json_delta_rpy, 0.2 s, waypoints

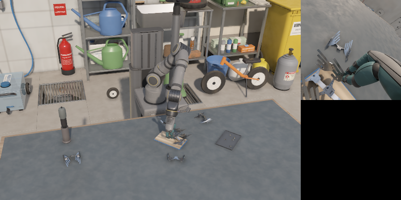R 499 -37 825, -13 15 -98, 76 -62 -19, 0, tips 13 32 105, 18 42 106, 3 43 105. Base. Camera 1736 -502 1843, -82 23 -52, 26 96 1

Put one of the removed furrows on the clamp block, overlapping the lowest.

{"arm": {"position": {"x": 0.5, "y": -0.4, "z": -0.2}, "rotation": {"roll": 1.4, "pitch": -1.5, "yaw": 0.0}, "thumb": {"thumb_x": 1.9, "thumb_y": 9.9, "thumb_z": -4.0}, "index": {"index_x": -0.9, "index_y": -3.8, "index_z": -1.8}, "middle": {"middle_x": -0.2, "middle_y": -3.7, "middle_z": -1.9}}, "base": {"forward": 0.0, "left": 0.2, "turn_left": 0.0}}
